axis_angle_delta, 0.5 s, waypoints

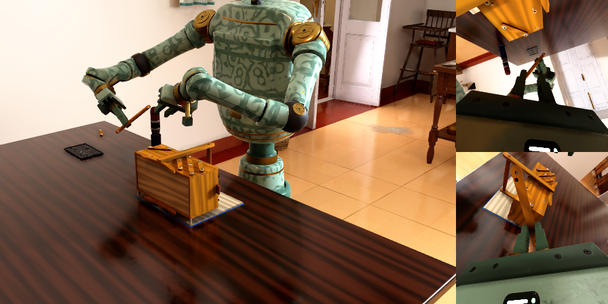R 513 -155 222, -1 82 -57, 71 40 57, 13. L 496 28 297, -1 -82 -57, 85 -31 44, 23. Base. Camera 1433 1273 757, -65 -67 -36, -72 70 1

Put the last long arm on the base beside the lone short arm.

right position: -1.7 3.4 9.8; rotation: 0.92 0.36 -0.13 30.7; gripper: 0.0
left position: -1.2 -5.4 5.6; rotation: -1.00 0.07 0.02 29.1; gripper: 2.8
